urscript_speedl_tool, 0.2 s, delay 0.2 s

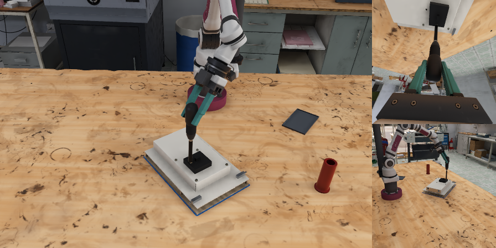R 14 555 782, -46 81 -35, 61 1 -79, 36. Camera 815, 0 60 80, 100 0 0

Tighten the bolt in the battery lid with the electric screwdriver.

speedl(in_tool([0.003, 0.000, 0.005, 0.00, 0.00, 0.00]), a=5)
rq_move(171)
